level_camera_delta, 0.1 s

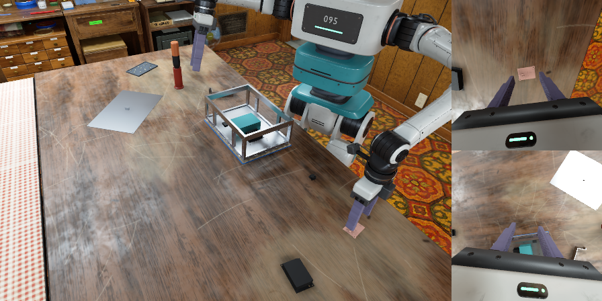R -104 464 995, -20 95 -23, -19 20 96, 61. L 375 711 544, 0 100 0, 76 0 65, 68. Base. Camera 1522, 0 65 76, 100 0 0

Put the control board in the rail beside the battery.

R500500500 L500522499500500500500 B500500500
